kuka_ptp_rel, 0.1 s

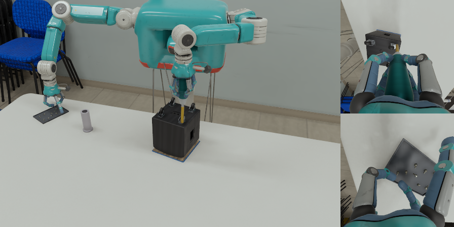R joints 15 98 -59 94 -83 44 -137, 268 -621 785, 0 -1 -100, 75 -67 1, 11, tips 0 -12 111, 96 0 108, 0 12 111, -96 0 109. L joints 99 34 -75 72 -78 94 97, 521 87 1078, 0 0 -100, 78 62 0, 26, tips 0 20 122, 19 0 122, 0 -20 122, -21 0 122. Torso joints 463. Base. Camera 1589 264 1693, -82 -17 -55, -20 98 -1

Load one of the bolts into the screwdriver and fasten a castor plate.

L: PTP_REL {A1 0.01, A2 -0.04, A3 0.00, A4 0.03, A5 0.01, A6 -0.01, A7 0.07}
L: GRIP(11.9)
